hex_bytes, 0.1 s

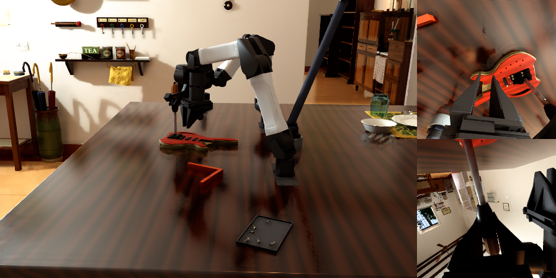R -137 341 1632, -72 15 -68, 68 -1 -73, 27. L -81 392 1508, -3 100 2, -56 -3 83, 24. Camera 1262, 0 28 96, 100 -1 0

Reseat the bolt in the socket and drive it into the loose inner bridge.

800800800800800800C4B800800800800800800AC8
